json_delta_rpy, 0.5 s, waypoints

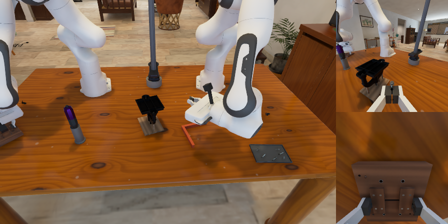R 419 -695 31, 0 0 -100, 73 -68 0, 65. L 446 157 182, -70 -71 0, -71 70 0, 2. Camera 1118 3 669, -78 6 -63, 7 100 1

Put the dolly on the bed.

{"right": {"position": {"x": 9.9, "y": 5.6, "z": 51.0}, "rotation": {"roll": 0.0, "pitch": -0.1, "yaw": 6.0}, "grip": 0.70}, "left": {"position": {"x": -0.1, "y": 0.0, "z": 0.0}, "grip": 0.00}}
